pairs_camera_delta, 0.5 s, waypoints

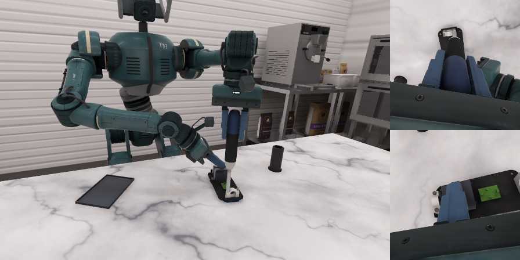R 83 109 700, 74 60 31, 15 31 -94, 0. L 95 11 554, -4 96 29, -98 -9 17, 31. Base. Camera 373, 4 -95 -31

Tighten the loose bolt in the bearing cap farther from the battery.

R: position x=+0 y=+4 z=+1 rotation rx=+0.1 ry=-0.1 rz=+0.5 | L: position x=+6 y=-13 z=-3 rotation rx=-0.1 ry=+0.0 rz=+0.2 grip=-30 | base forward=+0 left=+0 turn_left=+0.0
